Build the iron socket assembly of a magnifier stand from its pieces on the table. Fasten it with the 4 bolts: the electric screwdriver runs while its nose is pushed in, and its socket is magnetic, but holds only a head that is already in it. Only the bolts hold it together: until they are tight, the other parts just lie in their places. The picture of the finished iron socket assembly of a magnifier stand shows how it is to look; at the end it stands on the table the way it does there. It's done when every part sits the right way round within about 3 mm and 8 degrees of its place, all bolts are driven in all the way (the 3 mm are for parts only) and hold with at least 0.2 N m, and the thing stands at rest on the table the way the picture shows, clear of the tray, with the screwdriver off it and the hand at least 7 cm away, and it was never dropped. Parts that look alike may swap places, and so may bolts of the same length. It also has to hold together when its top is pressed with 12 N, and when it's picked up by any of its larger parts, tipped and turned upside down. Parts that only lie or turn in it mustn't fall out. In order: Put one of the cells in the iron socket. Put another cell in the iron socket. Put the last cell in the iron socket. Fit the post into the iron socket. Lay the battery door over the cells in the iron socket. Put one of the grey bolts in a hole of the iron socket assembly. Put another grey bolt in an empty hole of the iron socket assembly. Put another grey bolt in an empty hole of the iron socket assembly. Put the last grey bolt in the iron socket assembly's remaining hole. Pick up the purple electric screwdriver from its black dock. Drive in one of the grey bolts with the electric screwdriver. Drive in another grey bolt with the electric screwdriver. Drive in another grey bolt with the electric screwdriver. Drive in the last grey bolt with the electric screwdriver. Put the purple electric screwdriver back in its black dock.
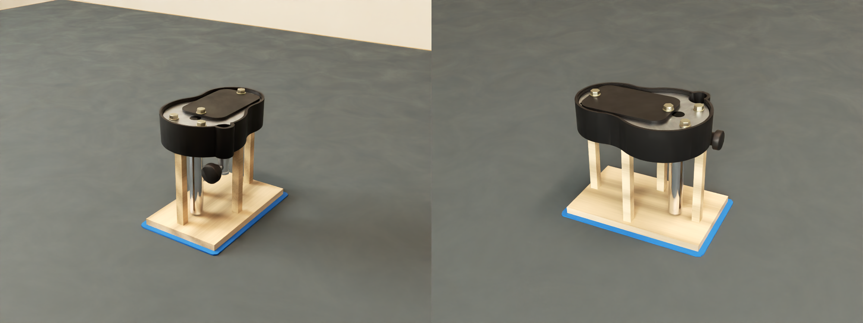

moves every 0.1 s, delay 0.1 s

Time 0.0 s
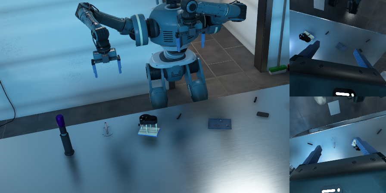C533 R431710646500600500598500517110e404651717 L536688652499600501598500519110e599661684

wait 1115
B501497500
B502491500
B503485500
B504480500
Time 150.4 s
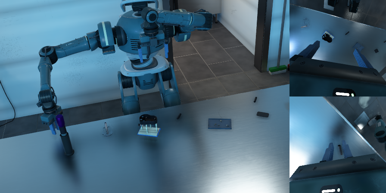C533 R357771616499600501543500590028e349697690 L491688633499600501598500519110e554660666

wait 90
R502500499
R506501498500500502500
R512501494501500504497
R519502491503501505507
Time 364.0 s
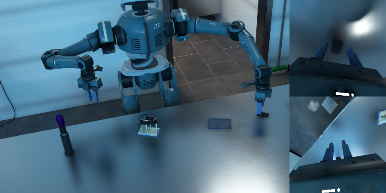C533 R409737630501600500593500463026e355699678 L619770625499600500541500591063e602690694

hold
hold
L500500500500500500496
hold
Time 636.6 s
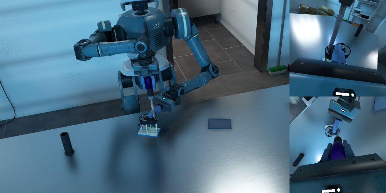C533 R482715612505599490598493483035e410672640 L481755611431519430428499570000e568753704

hold
R500499500
hold
hold
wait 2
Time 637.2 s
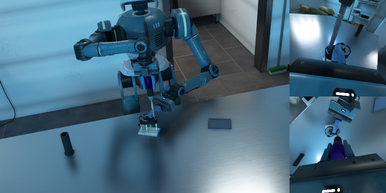C533 R482715612505599490598493483035e410672640 L481755611431519430428499570000e568753704

hold
hold
hold
hold
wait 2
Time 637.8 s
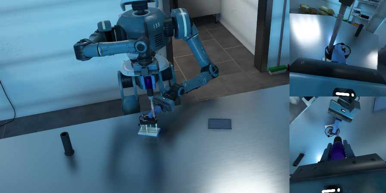C533 R482715612505599490598493483035e410672640 L481755611431519430428499570000e568753704

hold
hold
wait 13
R500501500
R500503500
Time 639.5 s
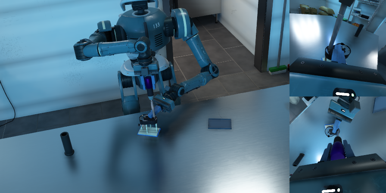C533 R482715612505599490598493483035e410672640 L481755611431519430428499570000e568753704

R500504499
R500504499
R500505499
R500505499500500500500
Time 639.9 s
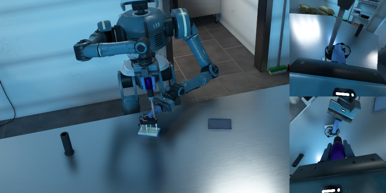C533 R482717612505599490598493483035e410673639 L481755611431519430428499570000e568753704

hold
hold
R500504499
hold
R500505499
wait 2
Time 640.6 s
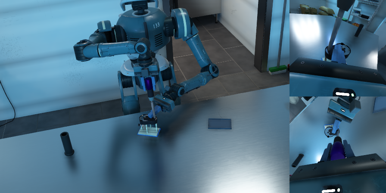C533 R482717612506599490598493483035e410673639 L481755611431519430428499570000e568753704

hold
hold
hold
hold
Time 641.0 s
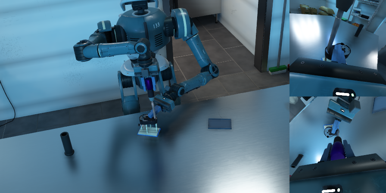C533 R482717612506599490598492484035e409673639 L481755611431519430428499570000e568753704

hold
Re502514497
hold
R499504498501500501500
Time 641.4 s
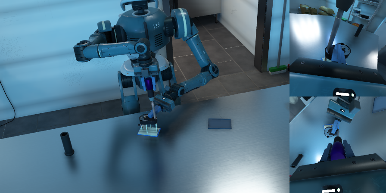C533 R482717612506599489598492484035e410675639 L481755611431519430428499570000e568753704

R500504497502500502500
R501504496503500503500
R501504495504500503500
R501504495504500503500
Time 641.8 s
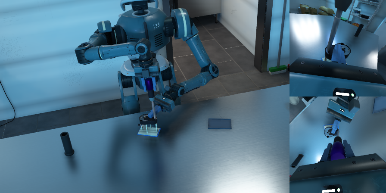C533 R483717611505600492598493483035e411676638 L481755611431519430428499570000e568753704

R502505495504500503500
R502505495504500503500
R501504496503500502500
R500505497502500502500
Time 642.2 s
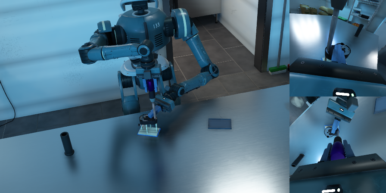C533 R484717609502600497599497483035e416676638 L481755611431519430428499570000e568753704

R500505498
R500505498501500501500
R500504499501500501500
hold
